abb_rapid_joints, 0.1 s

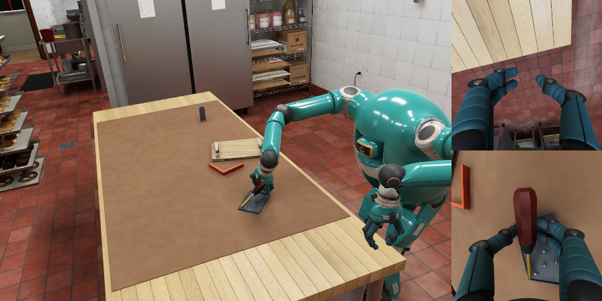R joints 107 35 -87 71 77 -104 -60, 569 -168 810, -4 -53 -85, -49 75 -44, 24, tips 0 -21 145, 12 21 146, -12 21 146. L joints 69 105 -47 118 -79 80 -161, 411 399 893, 0 0 -100, -96 27 0, 29, tips 0 24 145, 12 -22 146, -12 -23 146. Torso joints 403. Base. Camera 1092 1060 1669, -26 -85 -45, -94 33 -7
T_ROB_R: MoveAbsJ [106.8,35.1,-86.8,70.7,77.4,-104.1,-60.1], vmax, fine, tool0;
T_ROB_R: g_MoveTo 24.3;
T_ROB_R: Set_thumb [0.0,-20.8,144.9];
T_ROB_R: Set_index [11.5,20.6,146.3];
T_ROB_R: Set_middle [-11.5,20.6,146.2];
T_ROB_L: MoveAbsJ [69.4,105.1,-47.4,117.6,-79.0,80.4,-160.7], vmax, fine, tool0;
T_ROB_L: g_MoveTo 29.3;
T_ROB_L: Set_thumb [0.0,23.9,145.5];
T_ROB_L: Set_index [11.5,-22.3,146.4];
T_ROB_L: Set_middle [-11.5,-22.7,146.4];
Set_torso [402.9];
Set_base [0.0,0.0,0.0];

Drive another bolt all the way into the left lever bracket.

T_ROB_R: MoveAbsJ [106.8,34.8,-86.8,70.3,77.4,-104.1,-60.3], vmax, fine, tool0;
T_ROB_R: g_MoveTo 9.6;
T_ROB_R: Set_thumb [0.0,1.0,135.1];
T_ROB_R: Set_index [11.5,2.8,139.3];
T_ROB_R: Set_middle [-11.5,3.5,140.2];
T_ROB_L: MoveAbsJ [69.4,105.1,-47.5,117.5,-78.9,80.4,-160.8], vmax, fine, tool0;
T_ROB_L: Set_thumb [0.0,23.8,145.5];
T_ROB_L: Set_index [11.5,-23.2,146.3];
T_ROB_L: Set_middle [-11.5,-22.8,146.4];
